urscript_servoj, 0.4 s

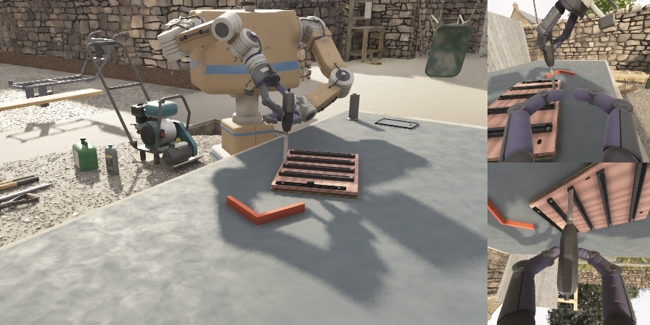R joints 88 23 -67 69 -63 -28 9, 652 -158 937, 66 24 -71, -37 93 -3, 22, tips 0 -20 146, 0 19 144. L joints 55 5 -101 80 41 -24 141, 520 -111 871, 76 -65 0, -65 -76 0, 12, tips 0 14 130, 0 -14 130. Torso joints 404. Base. Camera 1699 -711 1196, -87 36 -33, 38 92 0
servoj([1.5306, 0.4008, -1.1685, 1.2115, -1.1042, -0.4810, 0.1548]) # right
rq_move(210) # right
set_thumb([0.000, -0.020, 0.146]) # right
set_index([0.000, 0.019, 0.144]) # right
servoj([0.9621, 0.0956, -1.7558, 1.3879, 0.7106, -0.4262, 2.4645]) # left
rq_move(232) # left
set_thumb([0.000, 0.014, 0.130]) # left
set_index([0.000, -0.014, 0.130]) # left
set_torso([0.404])
set_base([0.000, 0.000, 0.0000])

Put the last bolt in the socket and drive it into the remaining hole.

servoj([1.5640, 0.4157, -1.1439, 1.2388, -1.1631, -0.4557, 0.1713]) # right
rq_move(241) # right
set_thumb([0.000, 0.012, 0.130]) # right
set_index([0.000, -0.026, 0.114]) # right
servoj([1.0479, 0.1591, -1.7699, 1.5882, 0.6886, -0.6025, 2.3204]) # left
rq_move(242) # left
set_thumb([0.000, 0.014, 0.131]) # left
set_index([0.000, -0.013, 0.131]) # left
set_torso([0.405])
set_base([0.000, 0.000, -0.0003])
